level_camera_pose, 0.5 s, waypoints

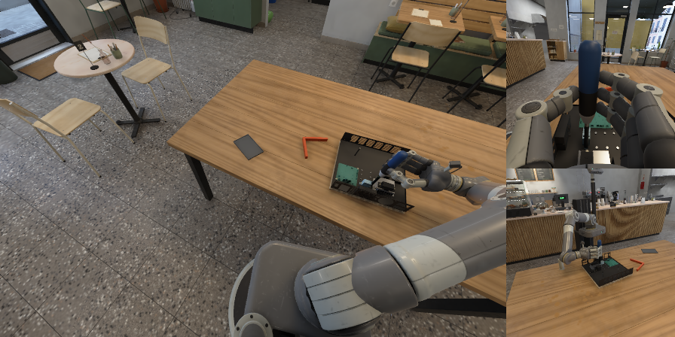R 532 607 420, -92 1 38, 38 2 92, 26, tips 0 -29 175, 30 20 177, 0 20 178, -30 20 178. Base. Head 12 56. Camera 782, 0 83 56, 100 0 0
R633652355408501538538502592026t500500500i500500500m500500500r500500500 B500500500 E500500

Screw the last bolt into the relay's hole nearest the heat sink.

R633652355408501538538502592011t500524492i500490497m500486494r500487496
